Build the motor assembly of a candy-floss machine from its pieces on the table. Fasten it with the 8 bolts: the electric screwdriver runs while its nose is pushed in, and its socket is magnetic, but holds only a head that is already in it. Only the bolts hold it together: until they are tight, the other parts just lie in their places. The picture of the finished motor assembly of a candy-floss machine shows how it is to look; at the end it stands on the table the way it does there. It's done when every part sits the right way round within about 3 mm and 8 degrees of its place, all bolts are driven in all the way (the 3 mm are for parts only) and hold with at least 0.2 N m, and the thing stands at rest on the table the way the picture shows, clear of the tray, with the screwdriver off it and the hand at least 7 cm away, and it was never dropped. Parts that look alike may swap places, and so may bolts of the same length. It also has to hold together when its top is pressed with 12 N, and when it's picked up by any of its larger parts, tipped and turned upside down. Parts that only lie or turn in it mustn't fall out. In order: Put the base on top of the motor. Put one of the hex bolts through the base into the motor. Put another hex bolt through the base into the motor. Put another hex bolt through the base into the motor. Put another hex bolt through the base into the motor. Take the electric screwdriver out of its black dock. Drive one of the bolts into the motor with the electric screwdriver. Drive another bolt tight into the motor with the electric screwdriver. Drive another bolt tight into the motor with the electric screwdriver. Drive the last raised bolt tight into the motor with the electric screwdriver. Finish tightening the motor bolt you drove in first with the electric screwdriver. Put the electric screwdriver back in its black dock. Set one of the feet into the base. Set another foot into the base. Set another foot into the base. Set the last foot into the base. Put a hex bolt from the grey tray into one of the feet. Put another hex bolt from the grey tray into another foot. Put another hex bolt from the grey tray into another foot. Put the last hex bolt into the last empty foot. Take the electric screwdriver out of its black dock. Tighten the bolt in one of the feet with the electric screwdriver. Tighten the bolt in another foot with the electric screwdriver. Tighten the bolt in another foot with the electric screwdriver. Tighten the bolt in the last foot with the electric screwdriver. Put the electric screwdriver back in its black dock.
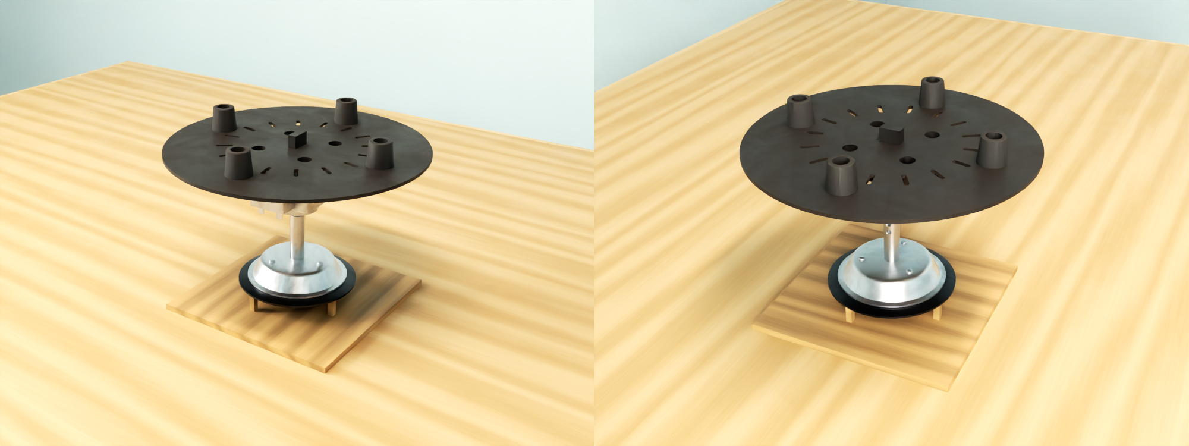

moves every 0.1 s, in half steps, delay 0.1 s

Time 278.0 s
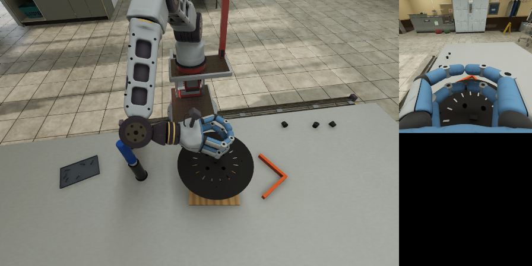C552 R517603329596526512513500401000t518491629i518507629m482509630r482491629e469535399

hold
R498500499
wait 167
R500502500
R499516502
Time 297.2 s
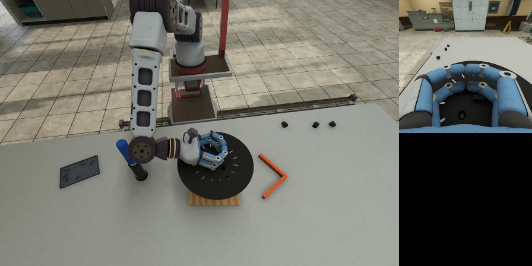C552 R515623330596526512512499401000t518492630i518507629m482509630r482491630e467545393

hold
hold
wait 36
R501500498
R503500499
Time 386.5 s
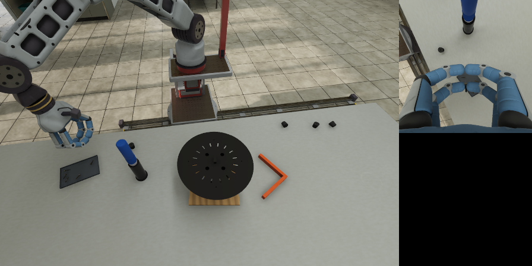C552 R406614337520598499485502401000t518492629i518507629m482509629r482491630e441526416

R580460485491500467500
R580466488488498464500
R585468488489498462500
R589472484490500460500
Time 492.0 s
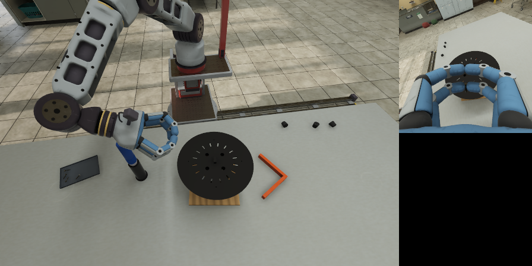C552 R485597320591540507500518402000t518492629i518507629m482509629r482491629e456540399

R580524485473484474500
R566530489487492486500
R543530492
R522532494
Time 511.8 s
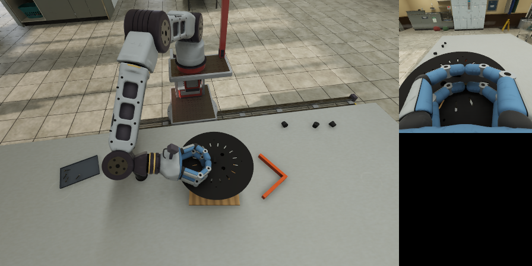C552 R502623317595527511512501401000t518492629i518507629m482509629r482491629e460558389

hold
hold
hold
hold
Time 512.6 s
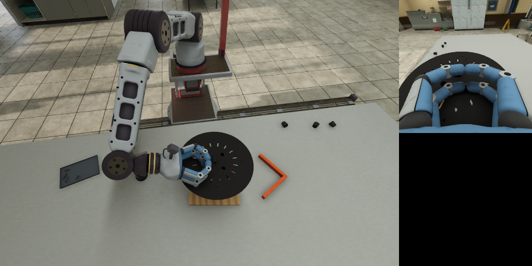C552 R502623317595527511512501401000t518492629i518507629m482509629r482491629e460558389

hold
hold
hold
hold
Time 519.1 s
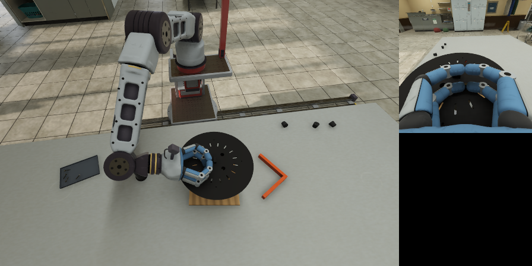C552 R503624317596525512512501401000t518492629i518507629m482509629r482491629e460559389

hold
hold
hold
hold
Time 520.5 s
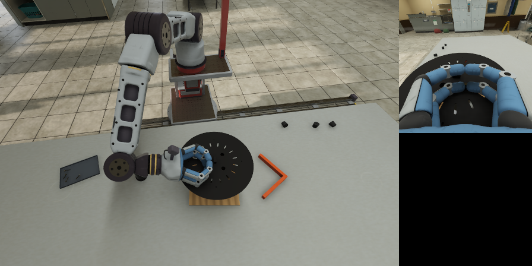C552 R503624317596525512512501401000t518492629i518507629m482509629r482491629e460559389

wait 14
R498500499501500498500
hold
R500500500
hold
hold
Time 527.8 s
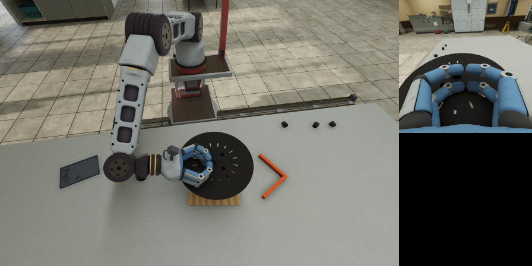C552 R503624317596524512512502401007t518488630i518511630m482511630r482489630e460559389

hold
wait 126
R500498500
R499490502
R499480502
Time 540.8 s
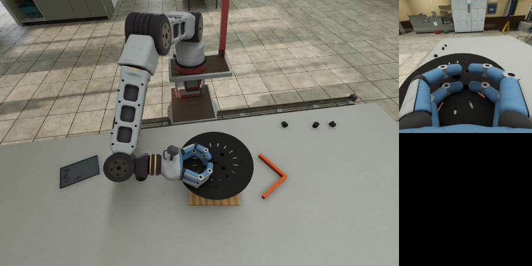C552 R502623317596524512512502401010t518487630i518513631m482513630r482487631e460559389

R500478500
R501480498
R501488498
hold
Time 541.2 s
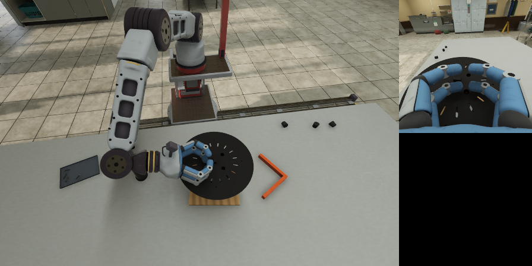C552 R503619317596524512512502401010t518487630i518513631m482513630r482487631e460556390

R500500500
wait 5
Rt500499501i500501501m500501501r500499501
Rt500492508i500509508m500508508r500492508
Rt500473517i500528517m500528517r500472517
Rt500452516i500545516m500545516r500455516
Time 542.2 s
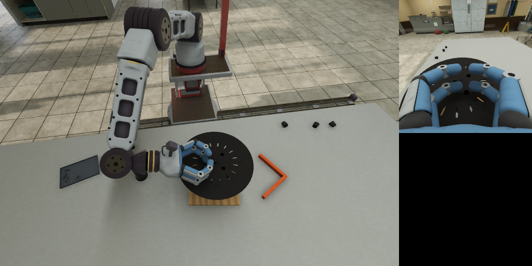C552 R502619317596524512512502401020t518482636i518518636m482518636r482482636e460556390

Rt500454507i500550507m500550507r500450507
Rt500470500
Rt500484497i500518497m500518497r500482497
hold
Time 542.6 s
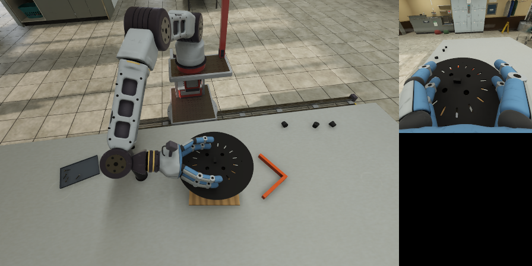C552 R502619317596524512512502401124t518431648i518570648m482570648r482430648e460556390

hold
hold
hold
hold
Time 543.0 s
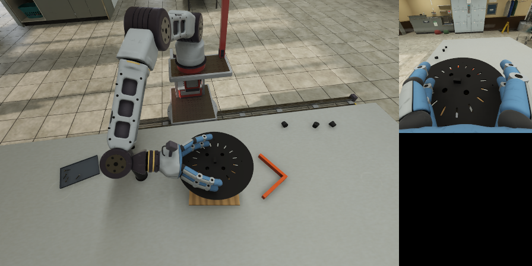C552 R502619317596524512512502401126t518426646i518574647m482574647r482426647e460556390

hold
R500498500499500502500t500503500i500498500m500498500r500502500
R497492501498498512500t500507500i500495500m500494500r500505500
R490484501493496524500t500509500i500492500m500491500r500508500
R476476502492492535500t500510500i500490500m500490500r500510500
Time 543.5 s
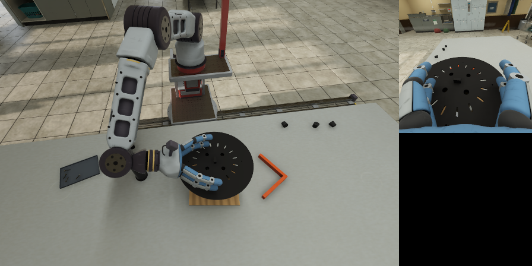C552 R502618317594530513513501401123t518431647i518570647m482569647r482430647e461552391

R459472507490490542500t500510500i500490500m500490500r500510500
R435468514488490550500t500507500i500489500m500490500r500511500
R414468518486488554500t500505500i500489500m500489500r500511500
R405470518485488551500t500505500i500489500m500489500r500511500
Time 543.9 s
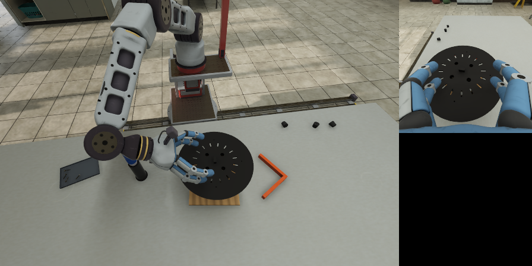C552 R490612319578560515520498402099t518442647i518557647m482557647r482443647e461540397

R406472516487488548500t500506500i500489500m500489500r500511500
R405470518488490546500t500507500i500489500m500489500r500511500
R405472518486488545500t500508500i500489500m500488500r500511500
R404476520486488545500t500508500i500489500m500488500r500511500
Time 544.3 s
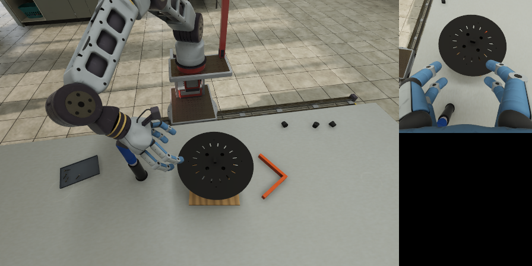C552 R469607323552585512529496404078t518450647i518543647m482543647r482457647e460530405

R403482517485488547500t500509500i500495500m500495500r500505500
R405484518484486548500t500509500i500495500m500495500r500505500
R411490519486484549500t500509500
R429496515488486542500t500505500m500498500
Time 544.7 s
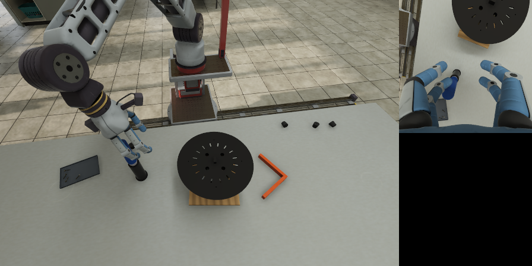C552 R447603326519598505540497408059t518461647i518535647m482535647r482465647e461520413

R447500512491490532500t500501500
R462506506495496518500t500505499i500490498m500491498r500509498
R475510504t500511498i500483496m500484496r500517496
R487508502t500514497i500481495m500482495r500519495
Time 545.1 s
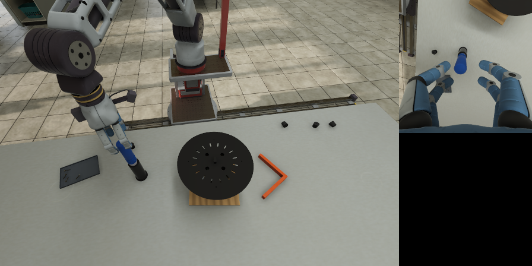C552 R436604328501600500545499411046t518467646i518529646m482529646r482471646e461517416

R497502501t500498500i500507501m500507501r500493501
Rt500493502
Rt500492502
Rm500506501
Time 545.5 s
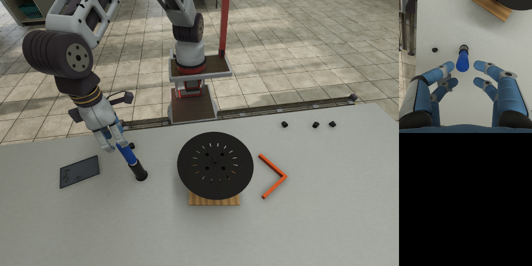C552 R435604329500600500545500411045t518469646i518529646m482529646r482470646e461517416

hold
hold
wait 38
R500504500
R500514504
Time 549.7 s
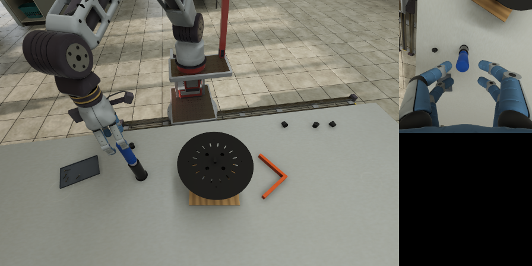C552 R435604329500600500545500411049t518467647i518532646m482533646r482467646e461517416

R501524510
R501530510499500502500
R501536507
R500546504
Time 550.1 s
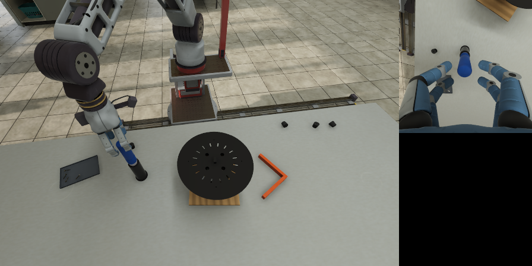C552 R435611330500600499545499411049t518467647i518532646m482533646r482467646e461517416

R499556502
R500560500
R500558500
R499556502
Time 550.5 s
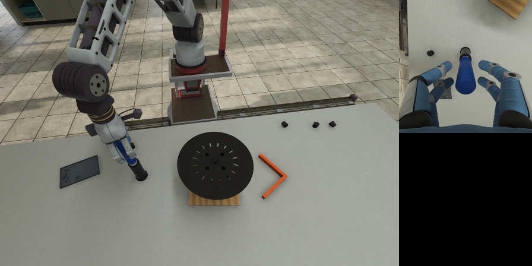C552 R435623331500600499545500411049t518467647i518532646m482533646r482467646e460521413

R500554500
R498542499
R500530500
R500514500
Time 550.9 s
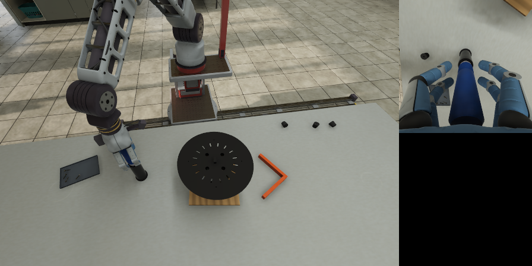C552 R434633331500600499545500411049t518467647i518532646m482533646r482467646e459524410

hold
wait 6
R500502500
R500504500
R498506499
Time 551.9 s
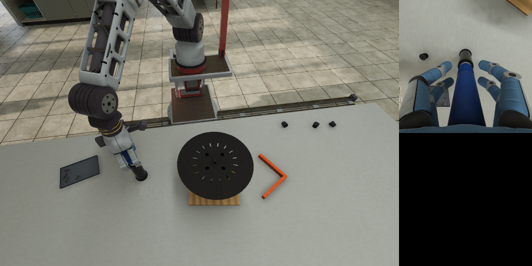C552 R435633331500600499545499411049t518467647i518532646m482533646r482467646e459524410

R498506499
R500508500
R500508500
R500500500
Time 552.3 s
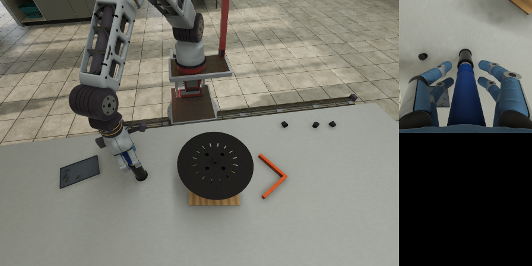C552 R434634330500600499545499411049t518467647i518532646m482533646r482467646e459525409

hold
hold
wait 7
Rt500503500i500497500m500497500r500503500
Rt500505500i500495500m500495500r500505500
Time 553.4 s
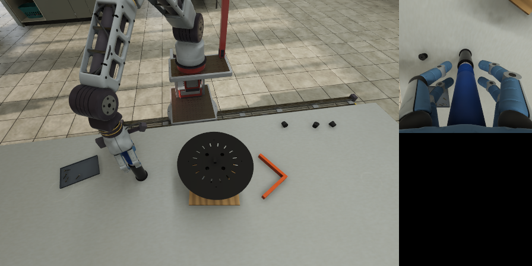C552 R434634330500600499545500411048t518468647i518532646m482532646r482468646e459525410

Rt500505500
Rt500505500i500495500m500495500r500504500
Rt500505500i500496500m500495500r500504500
Rt500505500i500496500m500495500r500504500
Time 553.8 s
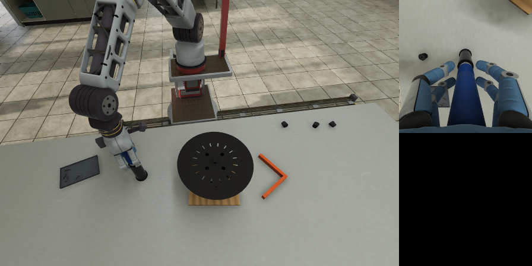C552 R434634330500600499545500411036t518475647i518526646m482526646r482473646e459525410

Rt500505500i500496500m500495500r500504500
Rt500505500i500496500m500495500r500504500
Rt500505500i500496500m500495500r500504500
Rt500505500i500496500m500495500r500504500
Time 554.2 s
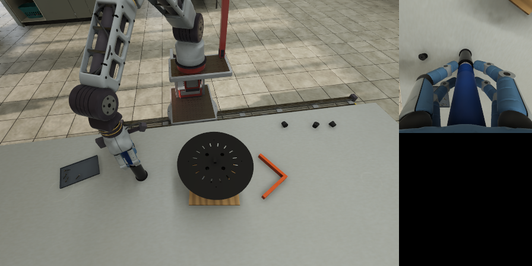C552 R434634330500600499545500411025t518481647i518522646m482521646r482478646e459525410

Rt500505500i500496500m500495500r500504500
Rt500505500i500496500m500495500r500504500
Rt500505500i500496500m500495500r500504500
Rt500499500i500496500m500495500r500504500
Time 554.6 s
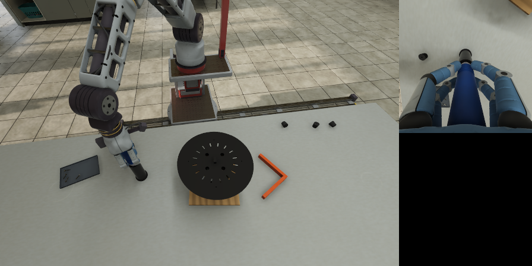C552 R434634331500600499545500411016t518486647i518517646m482515646r482482646e459525410

Ri500496500m500495500r500504500
Ri500501500m500495500r500504500
Ri500501500m500495500r500504501
Rm500500499r500504501
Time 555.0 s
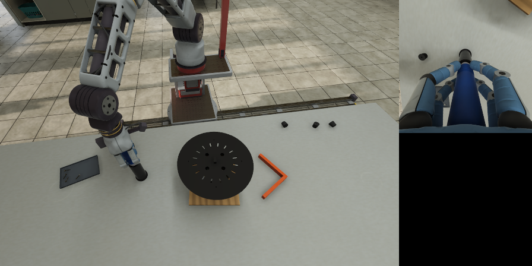C552 R434634330500600499545499411017t518484647i518517647m482511647r482487647e459525410

Rm500501499r500505500
Rr500506500
Rt500501500i500499500m500499500r500503499
Rt500508497i500489496m500489496r500511495
Rt500515494i500479491m500479490r500521489
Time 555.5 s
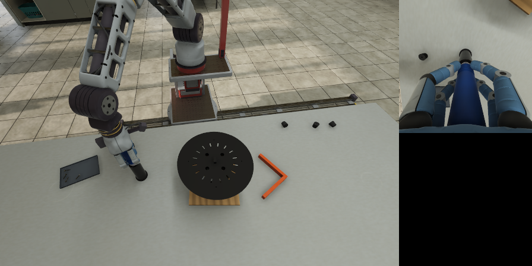C552 R434634331500600499545500411015t518485647i518516646m482511646r482491647e459525410

Rt500519491i500473486m500473485r500527484
Ri500474487m500477488r500525485
Rt499517492i500473487
Ri500474487r500524486
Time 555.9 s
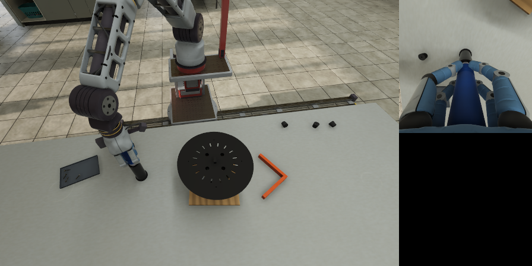C552 R434634330499600499545500411009t519488646i518513646m482506645r482494645e459525409

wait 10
Rr500523487
hold
hold
hold
hold
Rt499518491
hold
Ri500474486
hold
hold
hold
hold
hold
Rr501523487
Ri501473486r501523487
Ri501473486m501480489r501523487
Ri501473486m501480489r501523487
Ri501473486m501480489r501523487
Ri501473486m501480489r501523487
Ri501473486m501480489r501523487
Ri501473486m501480489r501523487
Ri501473486m501480489r501523487
Ri501473486m501480489r501523487
R500498500i501473486m501480489r501523487
R502490501i501473486m501480490r501523488
R502478501i501473486m501480490r501523488
R501462498i501473485m501480489r501523487
R499450497i501473486m501480489r501523487
